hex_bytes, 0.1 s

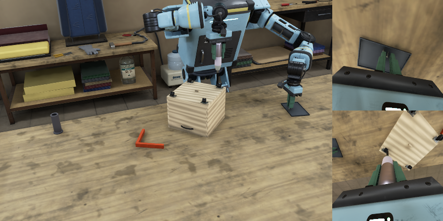R 224 524 1507, -1 100 0, -95 -1 -31, 32. L 626 835 1566, 0 100 0, -17 0 99, 12. Base. Camera 1622, -2 47 88, 100 5 0

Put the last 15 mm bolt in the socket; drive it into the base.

8067FF7FD800800800FFF800800800800800800E3A800800800
